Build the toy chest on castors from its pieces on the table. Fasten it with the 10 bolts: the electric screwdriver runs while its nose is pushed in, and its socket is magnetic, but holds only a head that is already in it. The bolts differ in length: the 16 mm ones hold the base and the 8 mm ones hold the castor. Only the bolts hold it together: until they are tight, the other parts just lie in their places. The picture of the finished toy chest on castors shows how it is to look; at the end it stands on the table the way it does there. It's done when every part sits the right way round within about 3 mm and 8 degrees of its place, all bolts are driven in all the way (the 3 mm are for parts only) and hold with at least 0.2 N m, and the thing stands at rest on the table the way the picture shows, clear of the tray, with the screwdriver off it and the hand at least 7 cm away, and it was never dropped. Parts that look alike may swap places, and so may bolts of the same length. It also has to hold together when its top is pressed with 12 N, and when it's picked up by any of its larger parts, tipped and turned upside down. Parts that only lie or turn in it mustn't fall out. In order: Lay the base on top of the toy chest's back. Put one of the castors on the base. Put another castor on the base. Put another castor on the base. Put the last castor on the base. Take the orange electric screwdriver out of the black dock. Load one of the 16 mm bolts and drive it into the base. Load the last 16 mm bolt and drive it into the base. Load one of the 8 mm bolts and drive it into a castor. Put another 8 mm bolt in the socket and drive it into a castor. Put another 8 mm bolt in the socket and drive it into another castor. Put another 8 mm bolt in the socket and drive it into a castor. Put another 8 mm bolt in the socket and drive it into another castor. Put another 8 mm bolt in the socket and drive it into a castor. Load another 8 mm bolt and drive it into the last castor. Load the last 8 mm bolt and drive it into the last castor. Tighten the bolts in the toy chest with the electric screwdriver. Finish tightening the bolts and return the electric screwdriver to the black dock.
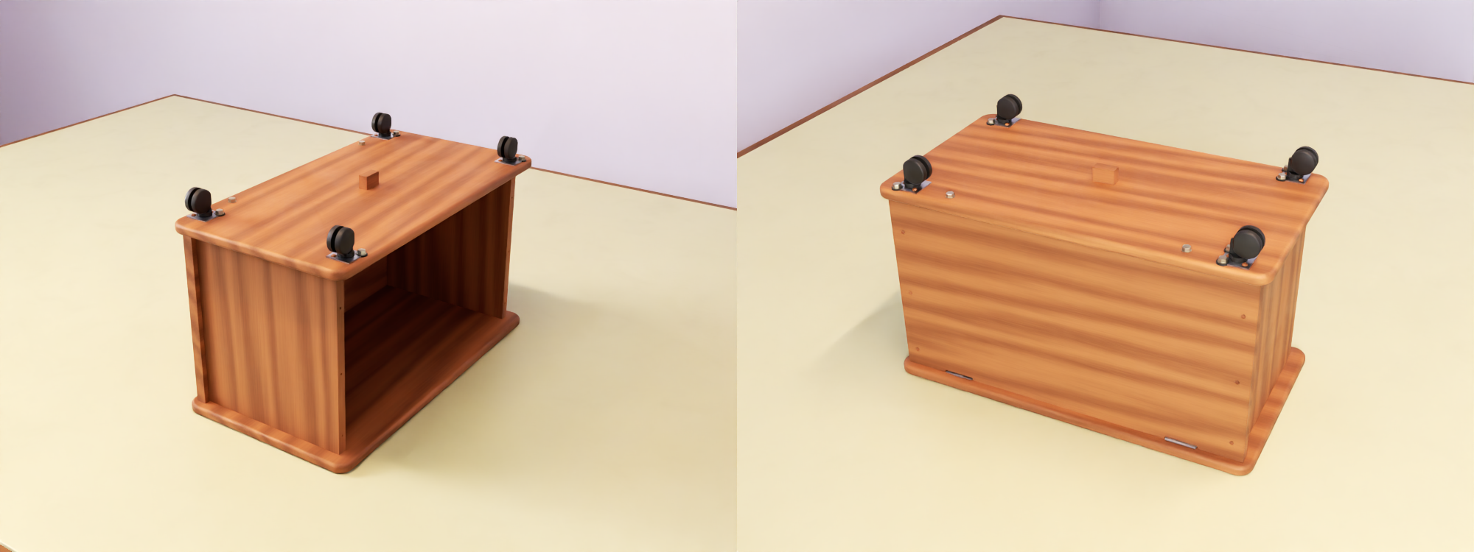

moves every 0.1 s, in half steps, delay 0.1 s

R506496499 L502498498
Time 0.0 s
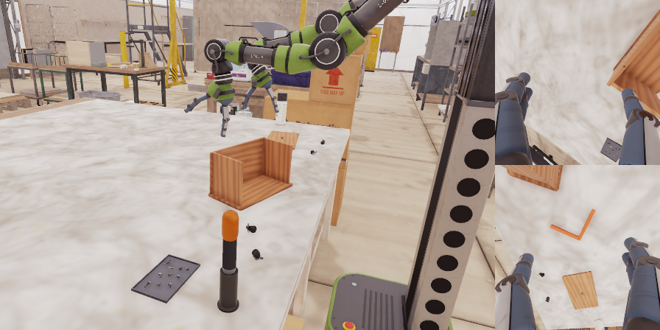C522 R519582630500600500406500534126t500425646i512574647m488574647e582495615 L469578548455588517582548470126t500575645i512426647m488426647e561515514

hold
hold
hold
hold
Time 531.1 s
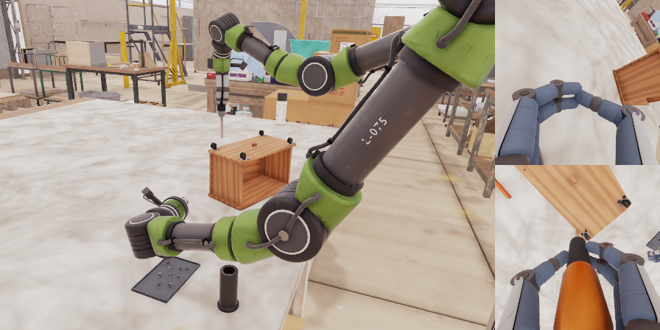C522 R481559551500600498518498402019t500481644i512519646m488516646e552529487 L452623461476551583568448552000t500505629i512497631m488495631e524570366

hold
hold
hold
hold
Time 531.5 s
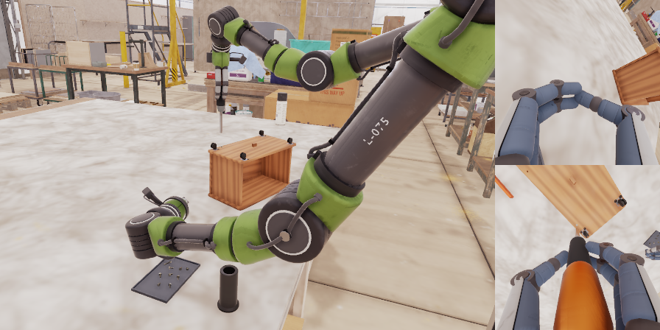C522 R481556551500600498518498402019t500481644i512519646m488516646e551527487 L453623461476551583568448552000t500505629i512497631m488495631e524570366

hold
hold
hold
hold
Ri500485494
hold
hold
hold
hold
hold
hold
hold
hold
hold
hold
hold
hold
hold
Ri500484494
hold
hold
hold
hold
hold
hold
hold
hold
hold
hold
Rt500518493
hold
hold
hold
Rm500484494
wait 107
L502498490500498500500
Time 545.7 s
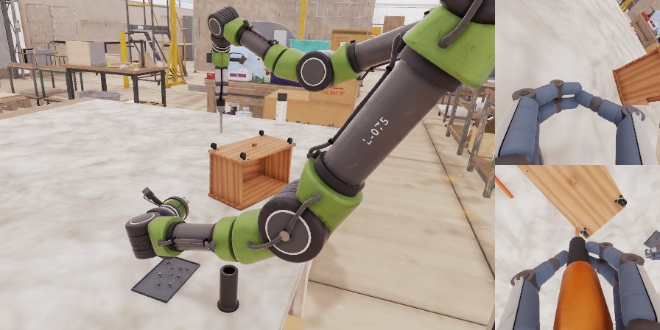C522 R481556551500600498518498402019t500481644i512519646m488516646e551527487 L453623461476551583568448552000t500505629i512497631m488495631e524570366

L500498478500496500500
L493498450500490502500t500501500i500499500m500500499
L485496418502482502500m500501499
L481498390501476504500t500507500i500492500m500494500
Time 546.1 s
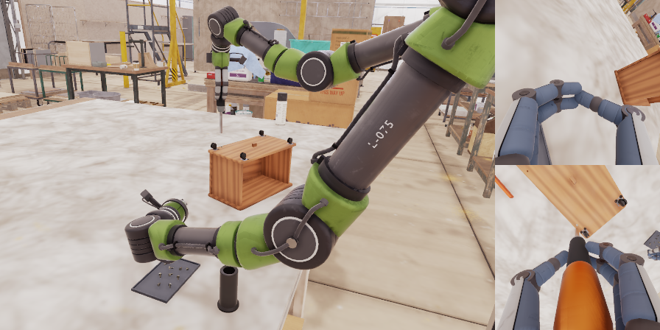C522 R481556551500600498518498402019t500481644i512519646m488516646e551527487 L452623456473551581566449554000t500505629i512496631m488495631e526571364

L479498376501472504500t500506500i500495500m500496500
L478500371501470504500t500508500i500492500m500492500
L479502368501470504500t500503500i500497500m500497500
L479500366499470504500t500505500i500494500m500494500
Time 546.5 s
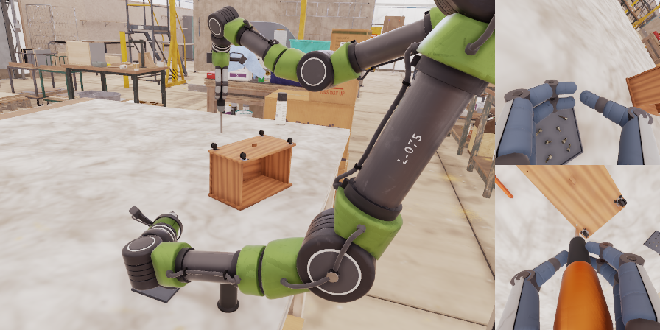C522 R481556551500600498518498402019t500481644i512519646m488516646e551527487 L447623435459550576558450564006t500513629i512489630m488489631e536576355

L480498362499470504500t500502500i500498500m500498500
L478496359499470504500t500505500i500495500m500494500
L476498361501470504500t500501500i500499500m500499500
L478500361501468504500t500505500i500495500m500495500
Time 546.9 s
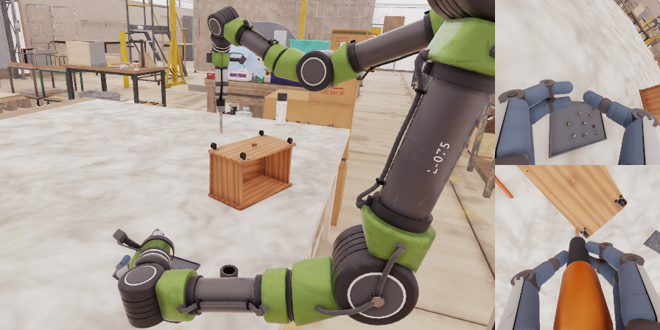C522 R481556551500600498518498402019t500481644i512519646m488516646e551527487 L443623412445549568547451573014t500517630i512485631m488485631e546579348

L482502360501468504500t500501500i500499500m500499500
L482502360499468504500t500504500i500496500m500496500
L480498360499470504500t500502500
L479500366500470502500
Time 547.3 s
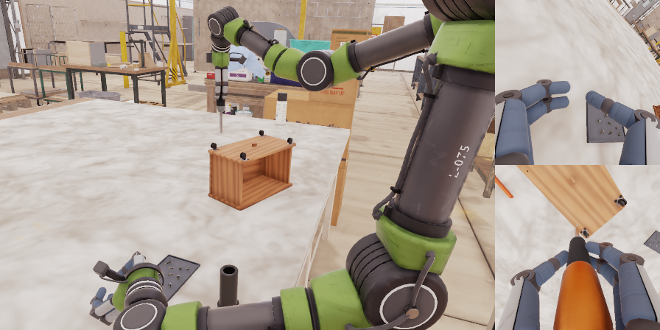C522 R481556551500600498518498402019t500481644i512519646m488516646e551527487 L438623388433547557534451580021t500520630i512482631m488482631e552580345

L480500374500472502500
L481500399500476502500
L486500426500482502500
L492498456500488502500
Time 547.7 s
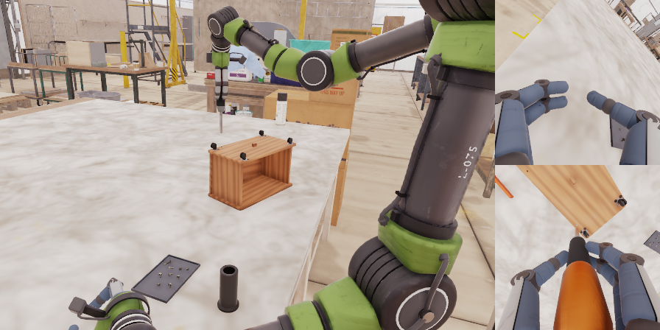C522 R481556551500600498518498402019t500481644i512519646m488516646e551527487 L434624367425547546522451585023t500521630i512480631m488480631e553580343

R502496498
hold
hold
hold
hold
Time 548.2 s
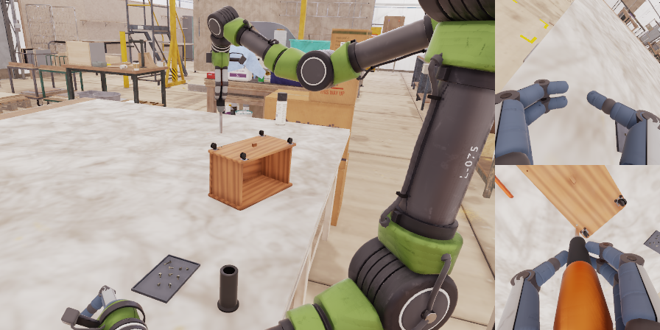C522 R480556551500600498518498402019t500481644i512519646m488516646e551527487 L433624363423546543519452586023t500521630i512480631m488480631e553580343

hold
R502490498 L500494500
R504478499e498478502 L500482500e496482499
R504460499e498458502 L500462498e496462499
R504442499i500484493e498440502 L502444498e496442499
R504434499e498430502 L502436498e496434499
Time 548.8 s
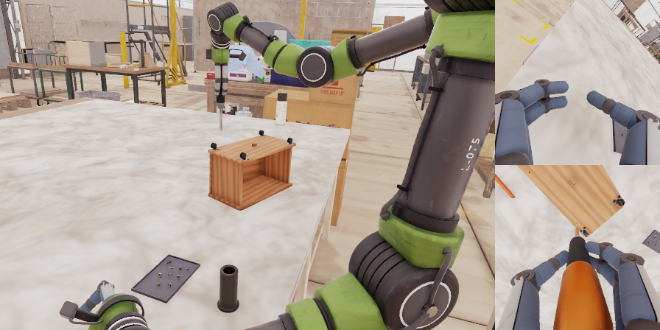C522 R480552551500600498518498402019t500481644i512519646m488516646e551524487 L433620363423546543519452586023t500521630i512480631m488480631e553578343

R502434498e498430502 L504436499e496434499
R502444498e498438502 L502446498e496442499
R502460498 L502462500
hold
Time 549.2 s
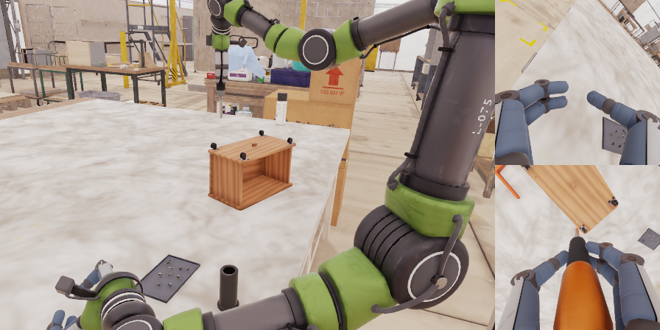C522 R480542551500600498518498402019t500481644i512519646m488516646e551514487 L433610363423546543519452585023t500521630i512480631m488480631e554568343

hold
hold
hold
hold
hold
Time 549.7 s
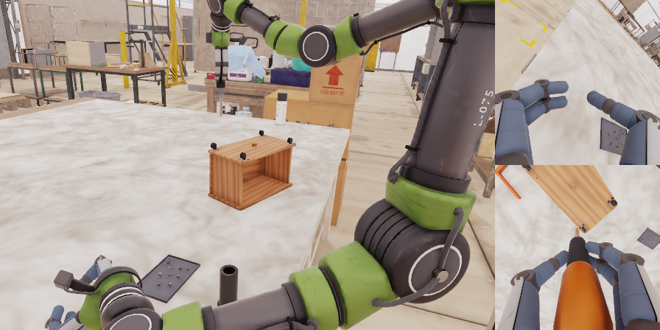C522 R480540551500600498518498402019t500481644i512519646m488516646e551512487 L433609364423546543519452586023t500521630i512480631m488480631e554565343

hold
L502498498 B501498498
B503488488
B507472473
B510457459
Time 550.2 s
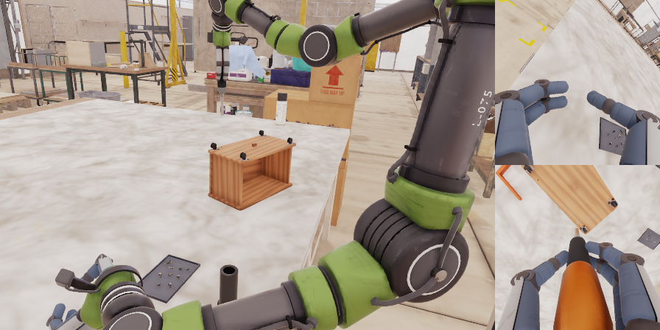C522 R482540553500600498517498401019t500481644i512519646m488516646e553512490 L433609366423546545520451585023t500521630i512480631m488480631e554565345

B512448451
B513446448
B512450451
B509460460
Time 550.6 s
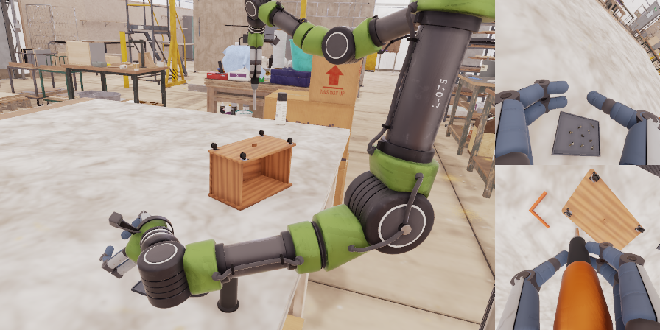C522 R515541590500600497503497400019t500481644i512519646m488516646e575512516 L441608411430546554531452582023t500521630i512480631m488480631e557566372

B506474475
B503489488
B505490488
B511479475
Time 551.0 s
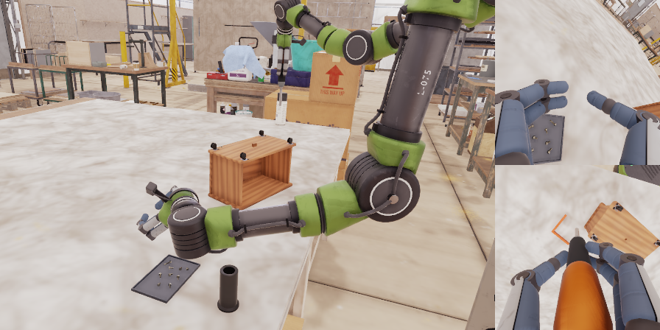C522 R537541608499600497495497400019t500481644i512519646m488516646e590512529 L449608436434546559538452579023t500521630i512480631m488480631e560565388

B519463461
B523453451
B525449447
B523452449
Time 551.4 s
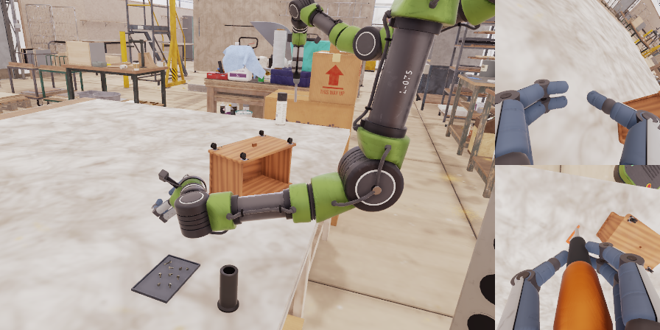C522 R559540627500600498485498401019t500481644i512519646m488516646e607511546 L455609465441546566545451574023t500521630i512480631m488480631e563565408

B519461458
B513475472
B505490488
hold
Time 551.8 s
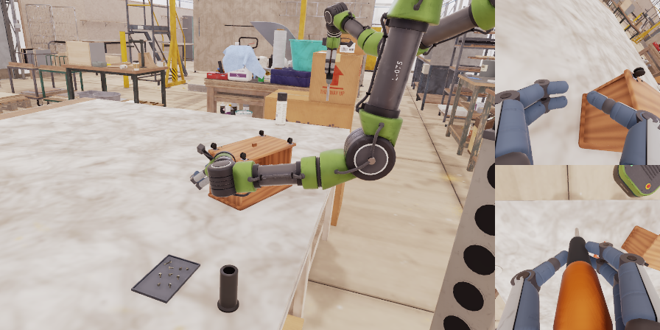C522 R597541654498600497473497404019t500481644i512519646m488516646e630512564 L472608506449546572555453569023t500521630i512480631m488480631e570566433

hold
hold
Rm500484493
hold
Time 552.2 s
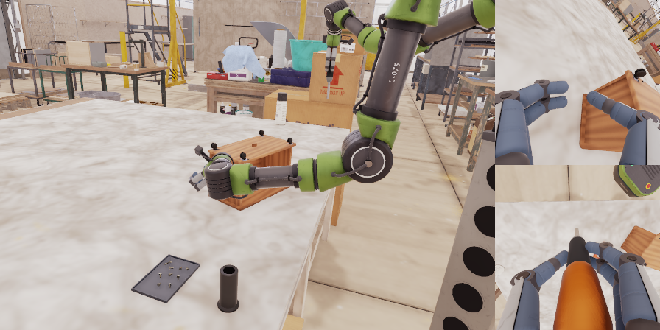C522 R594539651499600498473498404019t500481644i512519646m488516646e631512564 L470609504450546573555451568023t500521630i512480631m488480631e569565433

hold
hold
hold
hold
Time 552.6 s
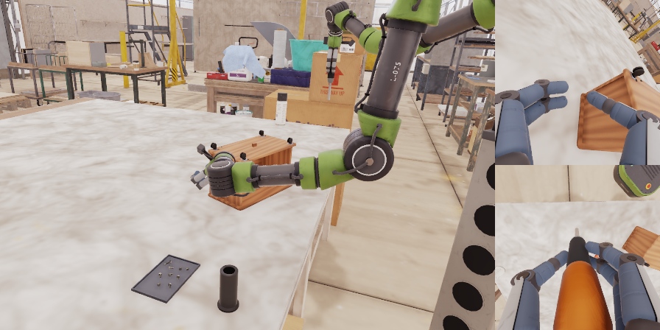C522 R596541653499600498473497404019t500481644i512519646m488516646e631512564 L471608506450546573555452568023t500521630i512480631m488480631e570565434

hold
hold
Ri500484494
hold
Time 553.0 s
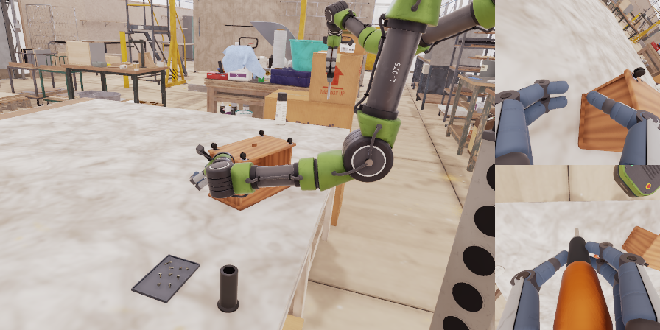C522 R595540652499600498473498404019t500481644i512519646m488516646e631512564 L471609505450546573555452568023t500521630i512480631m488480631e570565434

hold
hold
hold
L501498496
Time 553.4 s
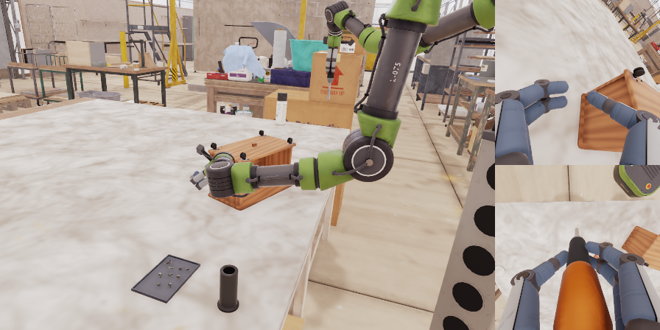C522 R595540652499600498473498404019t500481644i512519646m488516646e631512564 L471609505450546573555452568023t500521630i512480631m488480631e570565434

L500502488494506501500
L497506475487516506500
L489516453472532509500
L481526429459548512500
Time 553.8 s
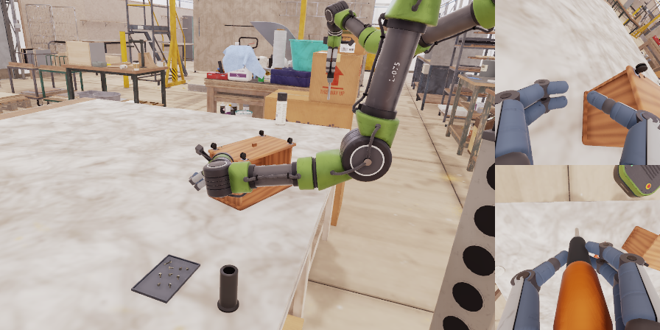C522 R596540652499600498473498404019t500481644i512519646m488516646e631512564 L470609503453549573559456567023t500521630i512480631m488480631e568565434

L476536406446558518500
L474542391437564522500
L477540386431560531500
L481536386427556539500
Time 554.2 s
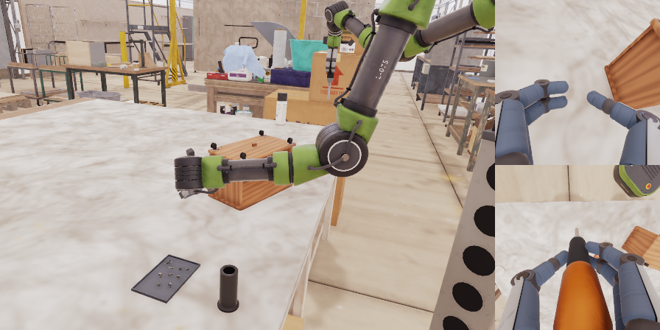C522 R595540652499600498473498404019t500481644i512519646m488516646e631512564 L466616488469566569583484553023t500521630i512480631m488480631e555563434

L483534391428552545500
L482532395428552547500
L481534397428554543500
L479534398426558536500
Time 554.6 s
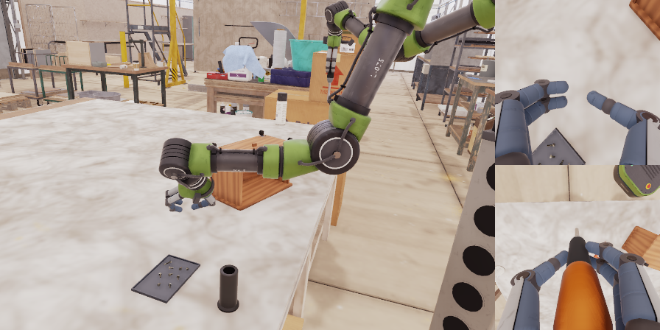C522 R595540652499600498473498404019t500481644i512519646m488516646e631512564 L463623469467581548594524523023t500521630i512480631m488480631e550562433

L477536398426564524500
L477538398425566510500
L476538402427564490500
L477540410432558474500
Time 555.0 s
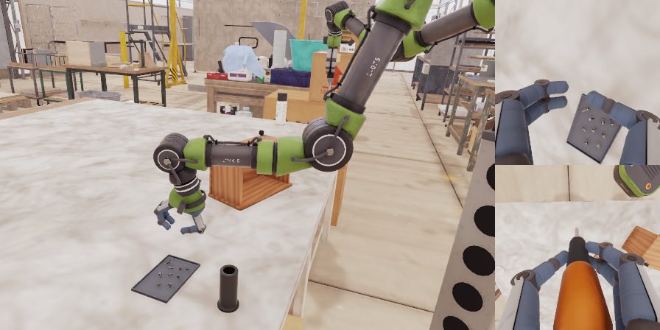C522 R595540652499600498473498404019t500481644i512519646m488516646e631512564 L458630451469592524589537475023t500521630i512480631m488480631e547561434

L480542433447542471500
L486544458465526479500
L496538481482512488500
L500526492
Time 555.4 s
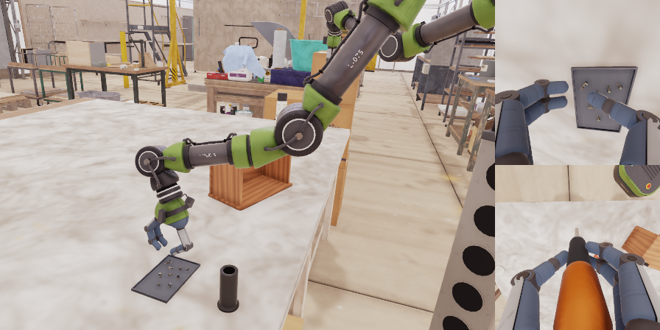C522 R595540652499600498473498404019t500481644i512519646m488516646e631512564 L455638440485599502584513447023t500521630i512480631m488480631e532554438

L502512498
hold
hold
hold
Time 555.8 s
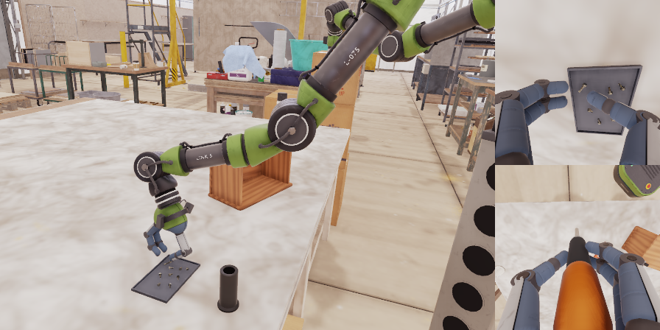C522 R595540652499600498473498404019t500481644i512519646m488516646e631512564 L455640440486599500583511446023t500521630i512480631m488480631e528551438

hold
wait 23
L505498497500490500500
L505498493500478500500
L508498489500466500500
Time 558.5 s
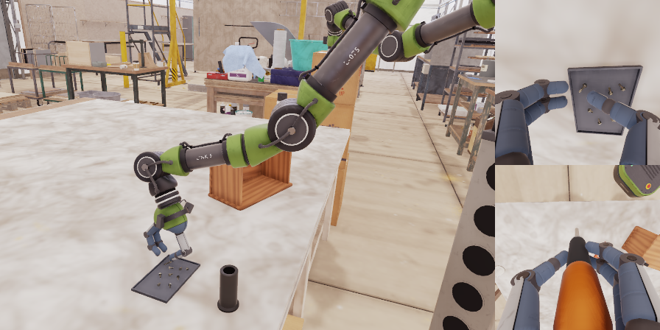C522 R595540652499600498473498404019t500481644i512519646m488516646e631512564 L455640440486599499584511447023t500521630i512480631m488480631e528551438

L506498489500460500500
L506500491500468500500
L505498495500480500500
L505498497
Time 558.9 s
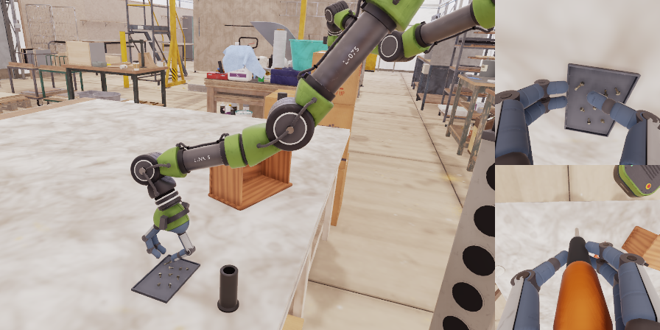C522 R595540652499600498473498404019t500481644i512519646m488516646e631512564 L456640438487599496593511465023t500521630i512480631m488480631e526551437

hold
hold
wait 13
Lt500495500i500505500m500505500
L502502498500502500500
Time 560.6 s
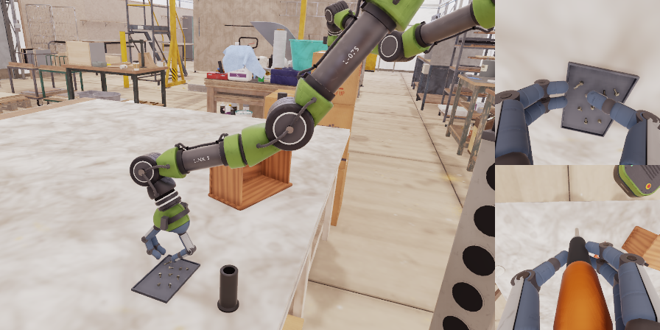C522 R595540652499600498473498404019t500481644i512519646m488516646e631512564 L456641438487599496594511468023t500521630i512480631m488480631e526550437

L502508498500504502500t500495500i500505500m500505500
L500510498500506502500t500499499i500501499m500501499
L500510498t500497498i500502499m500503499
L501508496t500495497i500504498m500504498
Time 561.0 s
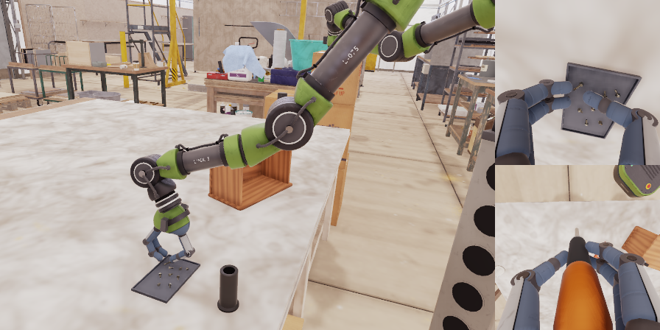C522 R595540652499600498473498404019t500481644i512519646m488516646e631512564 L456642438487599496593511466013t500516629i512485630m488485631e526550437

L503506496t500495498
L502506498m500503499
L502506500t500498500i500502500
L504506501t500503503i500499502m500499502
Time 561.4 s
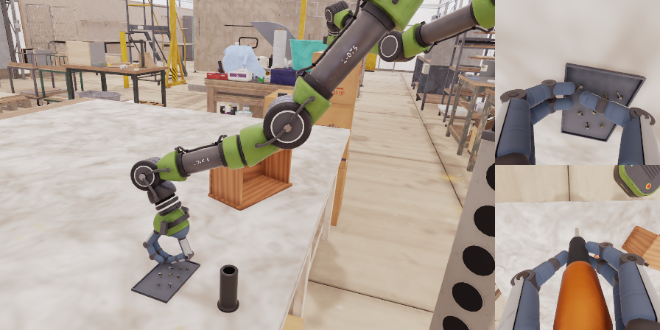C522 R595540652499600498473498404019t500481644i512519646m488516646e631512564 L456644437486599496593512465005t500511627i512489629m488489629e525550437

L504504499
hold
L502498498
hold
Lt500502501
Lt500502501
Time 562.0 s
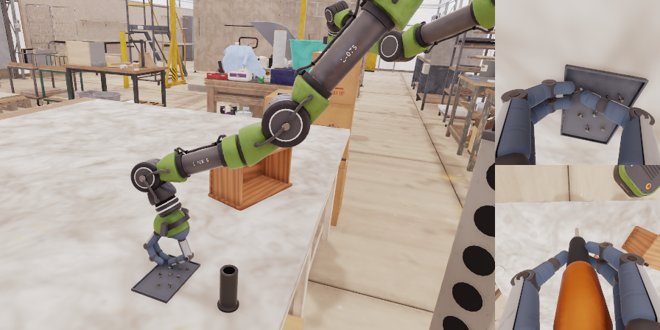C522 R595540652499600498473498404019t500481644i512519646m488516646e631512564 L455644438486599496593512465007t500513629i512488630m488488631e524549437

hold
L504498499
Lt500502502
Lt500501501m500501500
Lt500498499i500502499m500502499
Lt500497498i500503498m500503498
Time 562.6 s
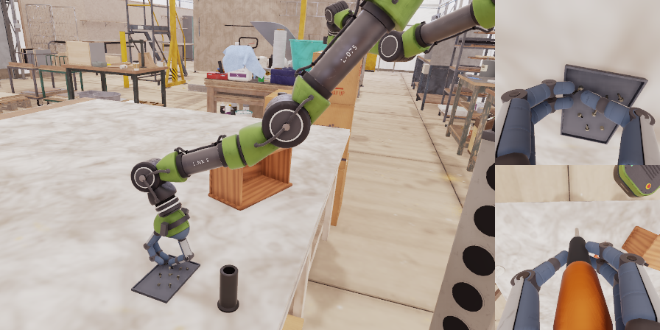C522 R595540652499600498473498404019t500481644i512519646m488516646e631512564 L456644438486599496593512465007t500513629i512488631m488488631e524549437

Lt500495497i500504498m500504498
Lt500496498
Li500502499
L502498498t500500501i500501500m500501500
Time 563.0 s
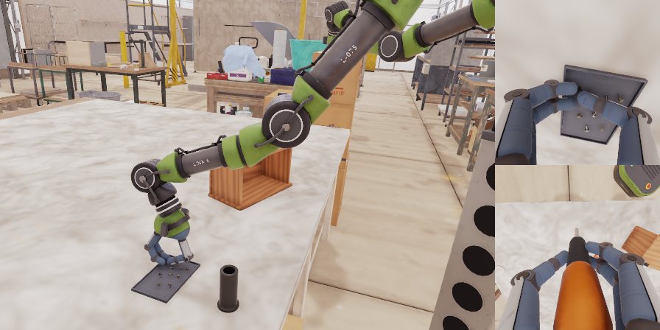C522 R595540652499600498473498404019t500481644i512519646m488516646e631512564 L456645438486599496593512465000t500508626i512492629m488492629e524549437

L502500498t500499500i500502500m500502500
L502502498t500498500
Li500502500m500502500
L502500498t500498500i500502500m500502500
L502500498i500502500
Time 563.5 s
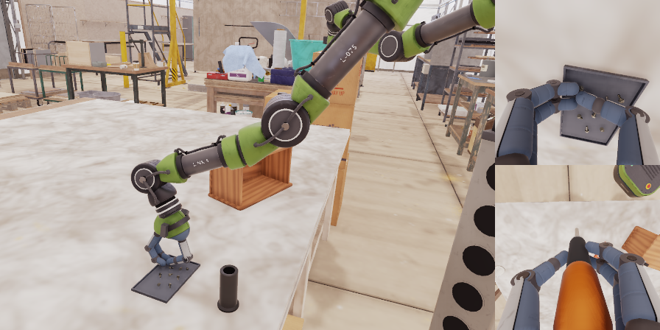C522 R595540652499600498473498404019t500481644i512519646m488516646e631512564 L456645438486599496593511465000t500506627i512493629m488494629e524549437

Lt500498500i500502500m500502500
hold
Li500502500
Lt500498499m500502499
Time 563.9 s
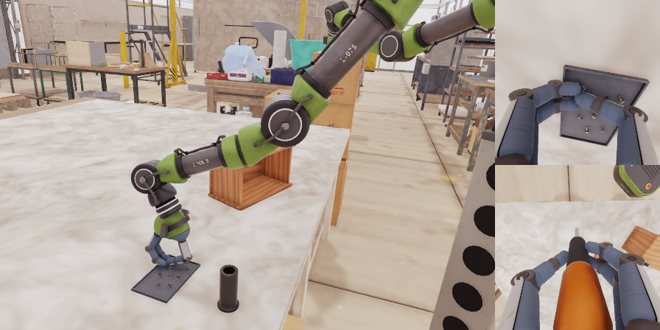C522 R595540652499600498473498404019t500481644i512519646m488516646e631512564 L456645437486599496593512465000t500505627i512495629m488495629e524549437

hold
Lt500500501m500501500
Li500500501
hold
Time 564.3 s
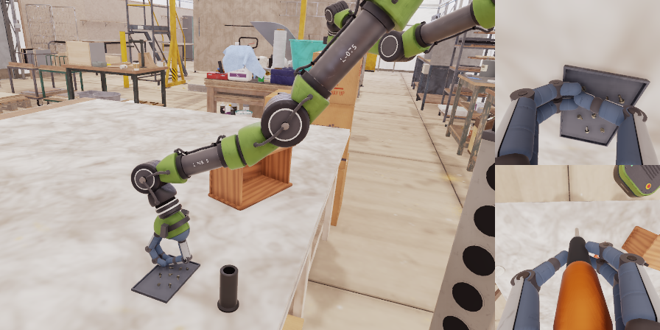C522 R595540652499600498473498404019t500481644i512519646m488516646e631512564 L456645437486599496593512465000t500504627i512496629m488495629e524549437

L502492500
L502484500i500501500m500502499
L502478500t500499500
L502474498
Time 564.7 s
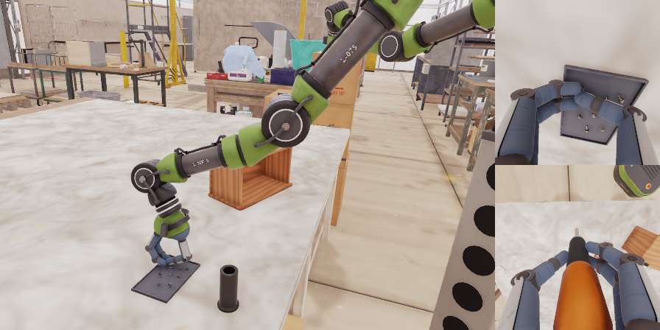C522 R595540652499600498473498404019t500481644i512519646m488516646e631512564 L456644438486599496593512465000t500505628i512496630m488495630e524549437

L500472500
L500470500
L500478500
hold
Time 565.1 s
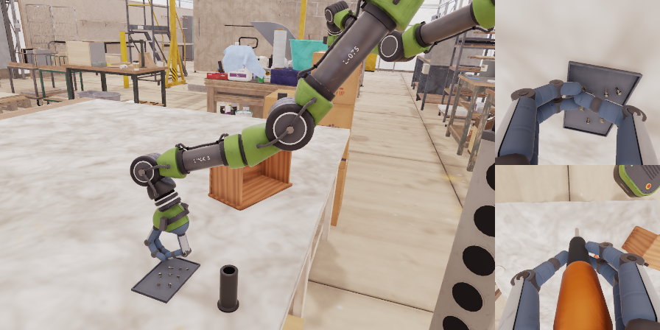C522 R595540652499600498473498404019t500481644i512519646m488516646e631512564 L455640438486599496593512465000t500505628i512496630m488495630e527551437

hold
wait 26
L502496498
L502490498
L503482505502502500500
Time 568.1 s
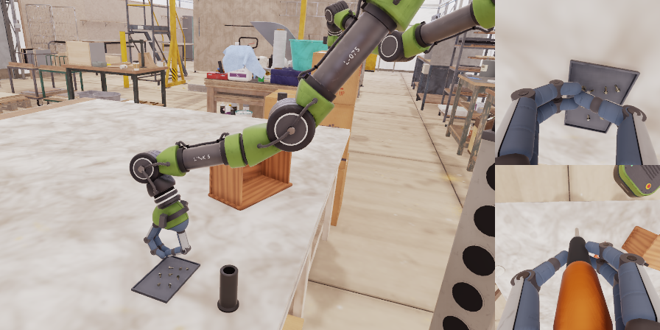C522 R595540652499600498473498404019t500481644i512519646m488516646e631512564 L455639438486599496593512465000t500505628i512496630m488495630e527551437

L504472531501508504500
L504466562502514509500
L502462594504520513500
L503464613505524515500
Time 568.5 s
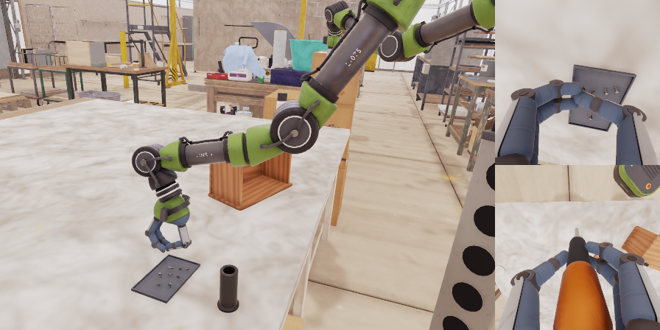C522 R595540652499600498473498404019t500481644i512519646m488516646e631512564 L455635442484599497592514462000t500504628i512496630m488495630e530553438

L500466624505528517500
L500468628507528518500
L499468630507528518500
L501470629507528518500
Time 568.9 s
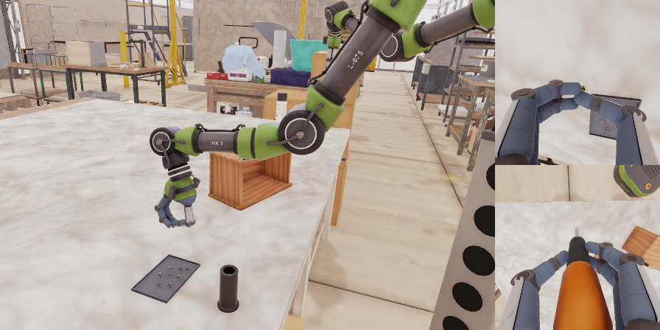C522 R595540652499600498473498404019t500481644i512519646m488516646e631512564 L455630463475597503583523449000t500504628i512496630m488495630e536555445

L501472620505526517500
L498472606505524515500
L497476579506518511500
L498484553505512507500
